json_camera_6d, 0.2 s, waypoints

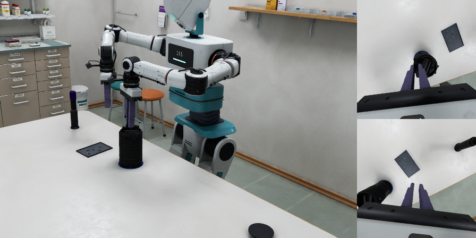R -346 -71 1853, -4 94 35, -8 -35 93, 17. L -208 20 1632, -7 94 34, -49 -32 81, 13. Base. Camera 805, 4 -94 -35
{"right": {"position": [-0.346, -0.071, 1.853], "rotation": [-0.996, -0.013, -0.087, -0.077, -0.353, 0.932], "gripper": 0.017}, "left": {"position": [-0.208, 0.020, 1.632], "rotation": [-0.867, 0.113, -0.485, -0.494, -0.323, 0.807], "gripper": 0.013}, "base": [0.000, 0.000, 0.000]}

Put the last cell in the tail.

{"right": {"position": [-0.346, -0.071, 1.852], "rotation": [-0.996, -0.012, -0.090, -0.080, -0.351, 0.933], "gripper": 0.017}, "left": {"position": [-0.243, 0.014, 1.668], "rotation": [-0.992, -0.009, -0.124, -0.113, -0.354, 0.929], "gripper": 0.000}, "base": [0.000, 0.000, 0.000]}
